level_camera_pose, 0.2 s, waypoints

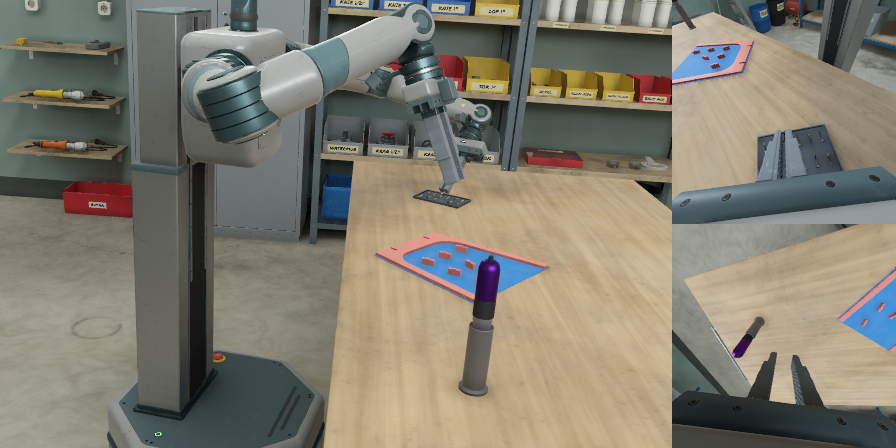R 220 320 1213, 36 90 -22, 40 6 91, 27. L 357 587 2079, -41 71 -57, -80 2 60, 6. Base. Camera 632, 2 33 94, 100 -6 0
R555580553536590478540506591027 L589647770459571443420502560006 B500500500

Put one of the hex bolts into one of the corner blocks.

L588639762463573442430519569000
